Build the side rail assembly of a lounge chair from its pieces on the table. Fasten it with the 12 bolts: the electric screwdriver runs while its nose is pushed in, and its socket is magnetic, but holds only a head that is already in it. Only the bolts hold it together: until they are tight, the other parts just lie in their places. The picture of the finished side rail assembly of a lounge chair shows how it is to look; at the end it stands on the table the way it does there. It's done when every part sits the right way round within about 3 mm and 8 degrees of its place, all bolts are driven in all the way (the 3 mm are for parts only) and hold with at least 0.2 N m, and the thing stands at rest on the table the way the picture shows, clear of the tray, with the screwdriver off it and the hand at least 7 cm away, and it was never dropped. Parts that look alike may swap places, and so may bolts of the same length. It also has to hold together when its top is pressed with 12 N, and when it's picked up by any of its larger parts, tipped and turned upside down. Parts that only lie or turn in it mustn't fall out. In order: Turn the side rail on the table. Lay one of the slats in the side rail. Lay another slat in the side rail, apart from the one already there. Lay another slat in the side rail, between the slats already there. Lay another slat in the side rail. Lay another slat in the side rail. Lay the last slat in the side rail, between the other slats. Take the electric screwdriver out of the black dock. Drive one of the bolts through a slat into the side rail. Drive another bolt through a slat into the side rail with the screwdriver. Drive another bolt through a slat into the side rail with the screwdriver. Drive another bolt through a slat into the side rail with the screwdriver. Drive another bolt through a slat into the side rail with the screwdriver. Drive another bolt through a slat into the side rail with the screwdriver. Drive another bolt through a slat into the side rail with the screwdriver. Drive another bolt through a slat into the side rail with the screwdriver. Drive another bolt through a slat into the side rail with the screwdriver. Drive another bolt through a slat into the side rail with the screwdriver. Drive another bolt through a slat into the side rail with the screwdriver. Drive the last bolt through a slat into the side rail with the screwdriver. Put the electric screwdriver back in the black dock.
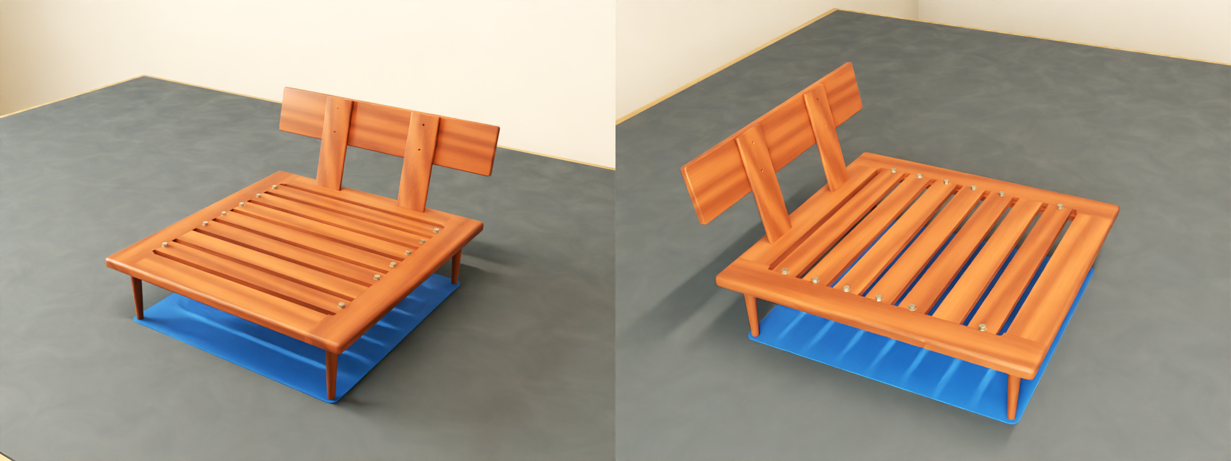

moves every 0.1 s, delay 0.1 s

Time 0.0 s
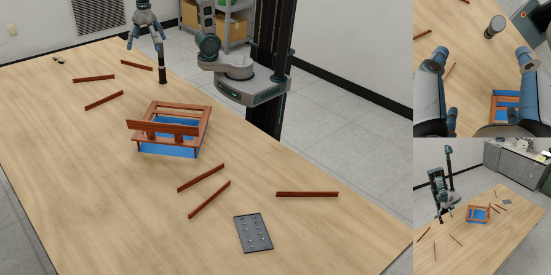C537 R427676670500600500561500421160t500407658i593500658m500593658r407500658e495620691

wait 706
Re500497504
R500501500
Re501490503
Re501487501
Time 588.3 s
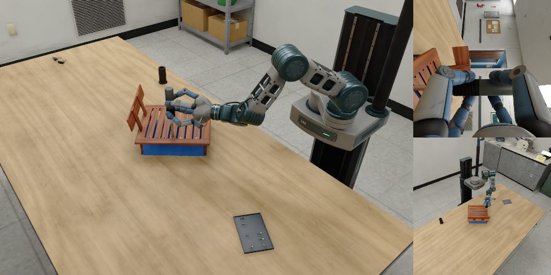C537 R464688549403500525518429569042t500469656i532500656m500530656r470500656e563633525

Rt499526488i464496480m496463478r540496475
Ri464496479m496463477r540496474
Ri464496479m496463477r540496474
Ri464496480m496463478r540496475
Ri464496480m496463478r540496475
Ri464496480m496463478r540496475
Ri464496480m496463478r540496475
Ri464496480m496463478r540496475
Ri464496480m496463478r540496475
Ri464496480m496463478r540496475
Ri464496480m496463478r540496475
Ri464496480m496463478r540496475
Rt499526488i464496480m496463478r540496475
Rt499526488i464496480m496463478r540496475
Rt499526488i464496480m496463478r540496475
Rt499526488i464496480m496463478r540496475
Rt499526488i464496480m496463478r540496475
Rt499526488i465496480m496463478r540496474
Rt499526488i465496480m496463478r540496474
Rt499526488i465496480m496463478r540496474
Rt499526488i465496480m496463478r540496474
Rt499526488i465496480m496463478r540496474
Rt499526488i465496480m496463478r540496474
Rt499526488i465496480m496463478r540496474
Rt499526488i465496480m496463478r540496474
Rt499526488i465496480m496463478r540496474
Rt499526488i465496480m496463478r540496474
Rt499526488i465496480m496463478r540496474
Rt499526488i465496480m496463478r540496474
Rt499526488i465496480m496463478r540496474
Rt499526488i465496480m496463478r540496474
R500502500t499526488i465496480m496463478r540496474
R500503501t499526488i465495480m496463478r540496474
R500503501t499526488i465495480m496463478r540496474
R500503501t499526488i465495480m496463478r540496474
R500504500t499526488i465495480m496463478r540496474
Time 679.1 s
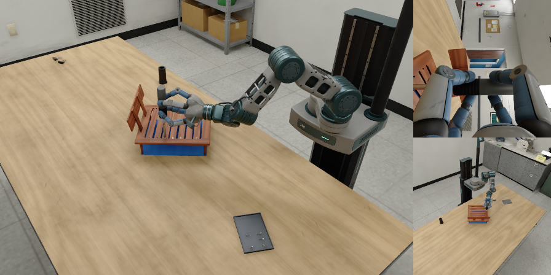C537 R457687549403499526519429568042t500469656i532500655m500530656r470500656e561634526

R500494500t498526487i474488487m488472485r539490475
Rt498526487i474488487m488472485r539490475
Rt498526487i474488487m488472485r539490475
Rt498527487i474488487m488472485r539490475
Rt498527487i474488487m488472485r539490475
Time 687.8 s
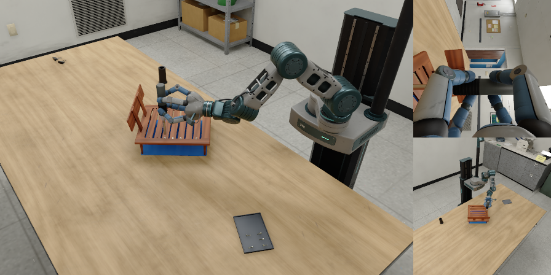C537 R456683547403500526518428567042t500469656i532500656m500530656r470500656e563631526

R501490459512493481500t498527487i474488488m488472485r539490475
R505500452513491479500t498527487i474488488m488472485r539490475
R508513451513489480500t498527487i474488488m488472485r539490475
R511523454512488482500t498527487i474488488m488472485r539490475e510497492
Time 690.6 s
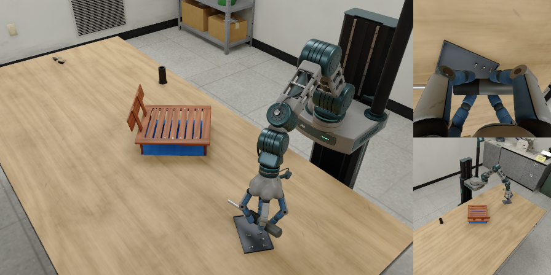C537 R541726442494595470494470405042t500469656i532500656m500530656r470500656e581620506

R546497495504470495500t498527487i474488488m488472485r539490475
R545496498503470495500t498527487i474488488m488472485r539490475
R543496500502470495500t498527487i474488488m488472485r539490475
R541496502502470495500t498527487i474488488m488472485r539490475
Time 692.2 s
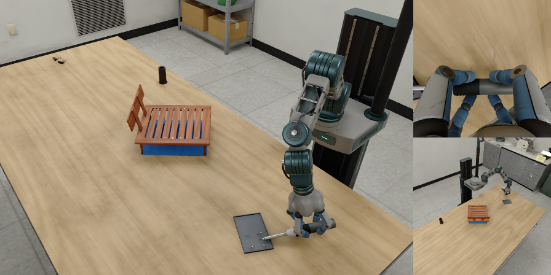C537 R578734442527596491572474435042t500469656i532500656m500530656r470500656e583625497

R500500501t498527487i474488488m488472485r539490475
Rt498527487i474488488m488472485r539490475
Rt498527487i474488488m488472485r539490475
Rt498527487i474488488m488472485r539490475
Rt498527487i474488488m488472485r539490475
Rt498527487i474488488m488472485r539490475
Rt498527487i474488488m488472485r539490475
Rt498527487i474488488m488472485r539490475
Rt498527487i474488488m488472485r539490475
Rt498527487i474488488m488472485r539490475
Rt498527487i474488488m488472485r539490475
Rt498527487i474488487m488472485r539490475
Rt498527487i474488487m488472485r539490475
Rt498527487i474488487m488472485r539490475
Rt498527487i474488488m488472485r539490475
Rt498527487i474488487m488472485r539490475
Rt498527487i474488487m488472485r539490475
Rt498527487i474488487m488472485r539490475
Rt498527487i474488487m488472485r539490475
Rt498527487i474488487m488472485r539490475
Rt498527487i474488487m488472485r539490475
Rt498527487i474488487m488472485r539490475
Rt498527487i474488487m488472485r539490475
Rt498527487i474488487m488472485r539490475
R499499500t498527487i474488487m488472485r539490475
R499498501t498527487i474488487m488472485r539490475
R498499501t498527487i474488487m488472485r539490475
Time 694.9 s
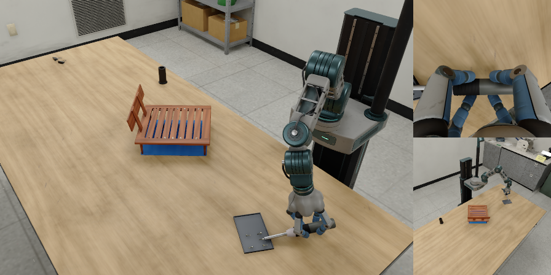C537 R578733442527596491572474436042t500469656i532500656m500530656r470500656e582625498

Rt498527487i474488487m488472485r539490475
R498499500t498527487i474488487m488472485r539490475
R498499500t498527487i474488487m488472485r539490475
R498499500t498527486i474488487m488472485r539490475
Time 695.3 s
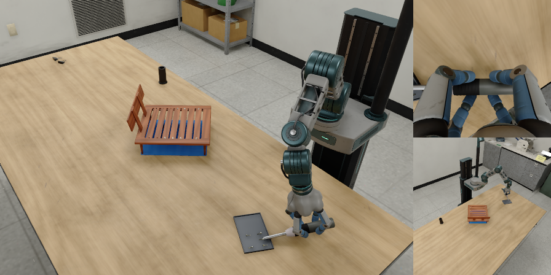C537 R577733442527596491572473435042t500469656i532500656m500530656r470500656e582625498

R497500500t498527486i474488487m488472485r539490475
R496500500t498527487i474488487m488472485r539490475
R495499500t498527487i474488487m488472485r539490475
R494499499t498527487i474488487m488472485r539490475
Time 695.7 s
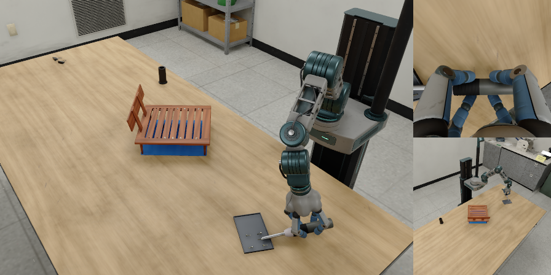C537 R576733442527596491572473435042t500469656i532500656m500530656r470500656e581625498

R493499499t498527487i474488487m488472485r539490475
R492499500t498527487i474488487m488472485r539490475
R491498501t498527487i474488487m488472485r539490475
R491498500t498527487i474488487m488472485r539490475
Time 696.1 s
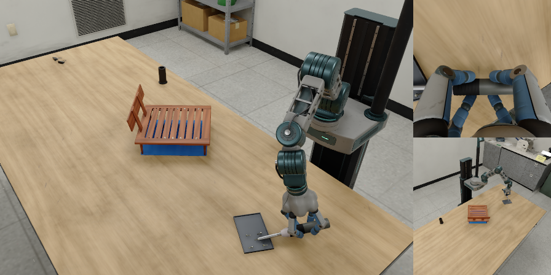C537 R573733442527596491572473435042t500469656i532500656m500530656r470500656e579626498

R491499499t498527487i474488487m488472485r539490475
R492499499t498527487i474488487m488472485r539490475
R492499499t498527487i474488487m488472485r539490475
R492499499t498527487i474488487m488472485r539490475
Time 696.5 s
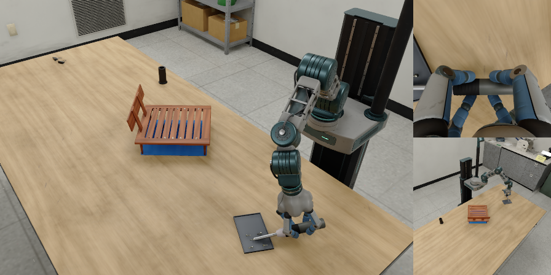C537 R569733441528596491571473435042t500469656i532500656m500530656r470500656e577627498

R492499499t498527487i474488487m488472485r539490475
R492499499t498527487i474488487m488472485r539490475
R492500499t498527487i474488487m488472485r539490475
R492500500t498527487i474488487m488472485r539490475
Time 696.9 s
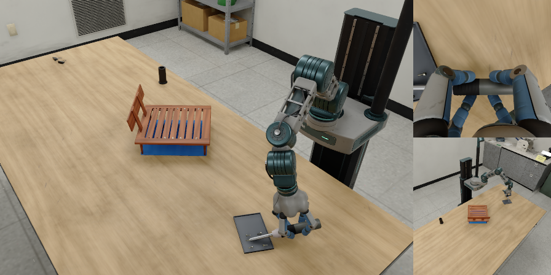C537 R566733441528596491571473435042t500469656i532500656m500530656r470500656e575628498

R493500500t498527487i474488487m488472485r539490475
R494500500t498527487i474488487m488472485r539490475
R496499500t498527487i474488487m488472485r539490475
Rt498527487i474488487m488472485r539490475
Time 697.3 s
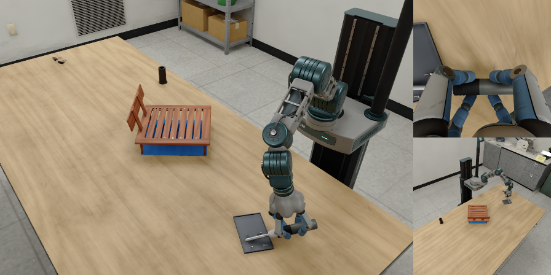C537 R563733441527596491572473435042t500469656i532500656m500530656r470500656e573630498

R498499500t498527487i474488487m488472485r539490475
Rt498527487i474488487m488472485r539490475
R499499501498500499500t498527487i474488487m488472485r539490475
R500499501495501499500t498527487i474488487m488472485r539490475
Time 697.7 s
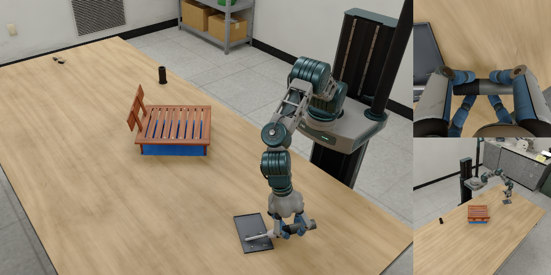C537 R563733441528596490571472436042t500469656i532500656m500530656r470500656e573630498

R500499500497501499500t498527487i474488487m488472485r539490475
R500499499506498500500t498527487i474488487m488472485r539490475
R501499499510497501500t498527487i474488487m488472485r539490475
R501499500504499500500t498527487i474488487m488472485r539490475
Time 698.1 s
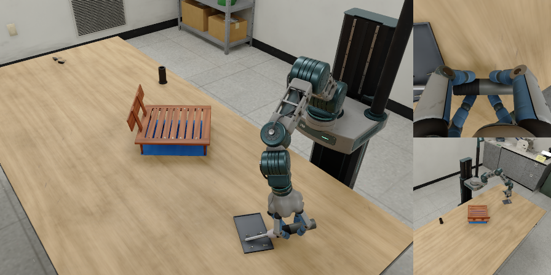C537 R563733441528596493572474436042t500469656i532500656m500530656r470500656e572630498

R502498501498501500500t498527487i474488487m488472485r539490475
R501498501t498527487i474488487m488472485r539490475
R502497500t498527487i474488487m488472485r539490475
R502495499t498527487i474488487m488472485r539490475
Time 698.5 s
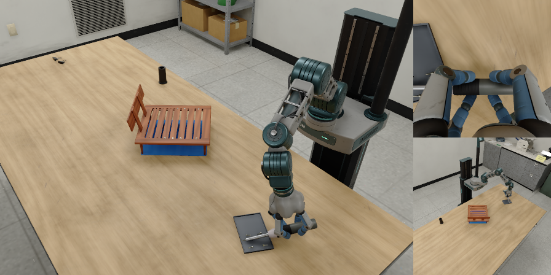C537 R564733441527596493572475435042t500469656i532500656m500530656r470500656e573630497

R501493500t498527487i474488487m488472485r539490475
R500493500t498527487i474488487m488472485r539490475
R499494500t498527487i474488487m488472485r539490475
Rt498527487i474488487m488472485r539490475
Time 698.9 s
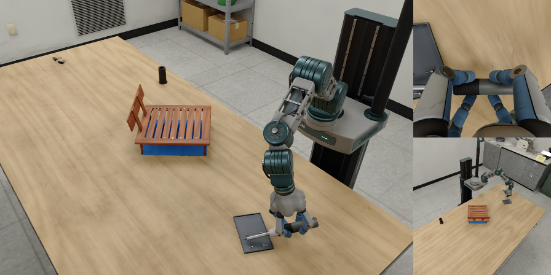C537 R564731440527596493572475435042t500469656i532500656m500530656r470500656e574629498

Rt498527487i474488487m488472485r539490475
Rt498527487i474488487m488472485r539490475
Rt498527487i474488487m488472485r539490475
R500499501t498527487i474488487m488472485r539490475
Rt498527487i474488487m488472485r539490475
Rt498527487i474488487m488472485r539490475
Rt498527487i474488487m488472485r539490475
Rt498527487i474488487m488472485r539490475
Rt498527487i474488487m488472485r539490475
Rt498527487i474488487m488472485r539490475
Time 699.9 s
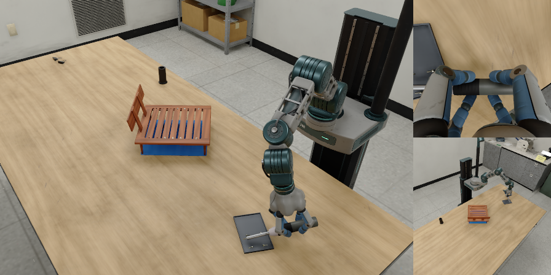C537 R564730441527596493572474435042t500469656i532500656m500530656r470500656e574629498

Rt498527487i474488487m488472485r539490475
Rt498527487i474488487m488472485r539490475
Rt498527487i474488487m488472485r539490475
Rt498527487i474488487m488472485r539490475
Rt498527487i474488487m488472485r539490475
Rt498527487i474488487m488472485r539490475
Rt498527487i474488487m488472485r539490475
Rt498527487i474488487m488472485r539490475
Rt498527487i474488487m488472485r539490475
Rt498527487i474488487m488472485r539490475
Rt498527487i474488487m488472485r539490475
Rt498527487i474488487m488472485r539490475
Rt498527487i474488487m488472485r539490475
Rt498527487i474488487m488472485r539490475
Rt498527487i474488487m488472485r539490475
Rt498527487i474488487m488472485r539490475
R500497500t498527487i474488487m488472485r539490475
R498491500500501500500t498527487i474488487m488472485r539490475
R495485500500504501500t498527487i474488487m488472485r539490475
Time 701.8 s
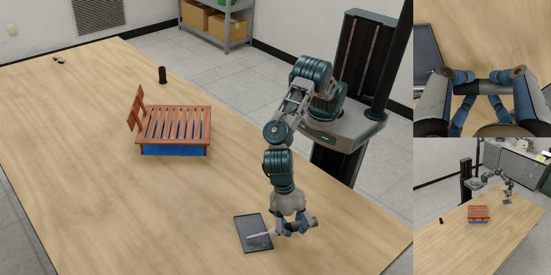C537 R564730441527596493572474435042t500469656i532500656m500530656r470500656e574628498

R485485499500511502500t498527487i474488487m488472485r539490475
R476489499500519503500t498527487i474488487m488472485r539490475
R464494499500525504500t498527487i474488487m488472485r539490475
R458498502500529505500t498527487i474488487m488472485r539490475
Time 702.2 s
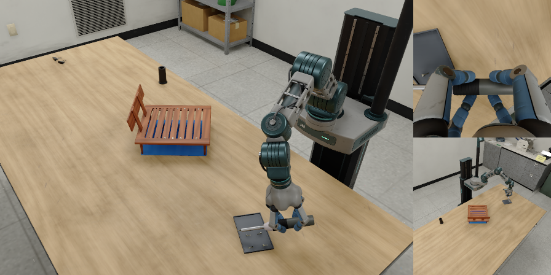C537 R556725440522597488558477422042t500469656i532500656m500530656r470500656e573626501

R456499505499531506500t498527487i474488487m488472485r539490475
R455497508499531506500t498527487i474488487m488472485r539490475
R454495511499531506500t498527487i474488487m488472485r539490475
R451495513498531506500t498527487i474488487m488472485r539490475
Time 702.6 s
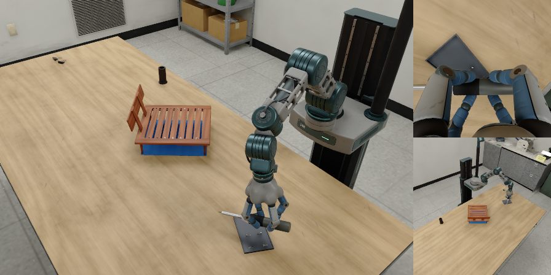C537 R540725442510598481526479406042t500469656i532500656m500530656r470500656e571626504

R453495516498530506500t498527487i474488487m488472485r539490475e498499507
R454494518498530506500t498527487i474488487m488472485r539490475
R455493520497530507500t498527487i474488487m488472485r539490475
R452492523497531508500t498527487i474488487m488472485r539490475
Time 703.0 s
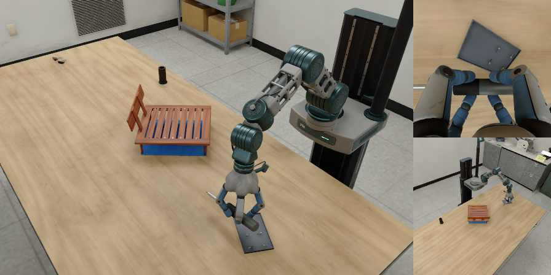C537 R517723449490597478479476405042t500469656i532500656m500530656r470500656e568625508

R452492528497530507500t498527487i474488487m488472485r539490475
R453491530496529507500t498527487i474488487m488472485r539490475
R456489532496529508500t498527487i474488487m488472485r539490475
R459487533496528509500t498527487i474488487m488472485r539490475
